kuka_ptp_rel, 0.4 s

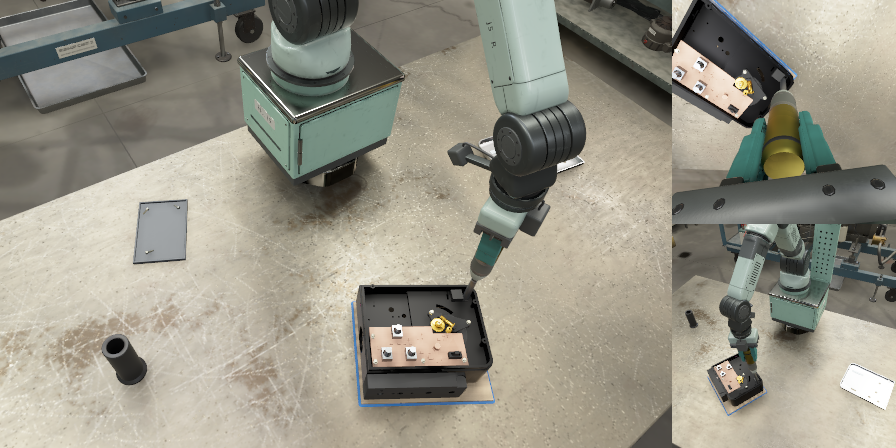R joints -3 32 -6 106 15 43 -33, 477 -21 239, 3 11 -99, -34 93 9, 33. Camera 662 -489 829, -46 40 -80, 57 82 8

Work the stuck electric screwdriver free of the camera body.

PTP_REL {A1 1.82, A2 0.69, A3 0.79, A4 -1.02, A5 0.98, A6 1.19, A7 -1.69}
GRIP(0.8)
